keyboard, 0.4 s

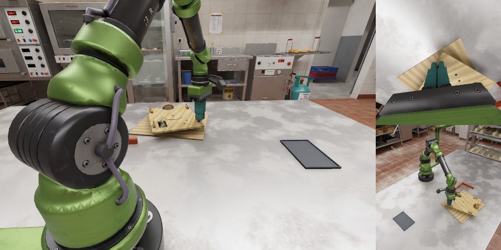R 43 254 618, 1 100 0, -55 1 -84, 6. Camera 314, -1 43 90, 100 1 0

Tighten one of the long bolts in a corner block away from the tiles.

> a3 s2 e35
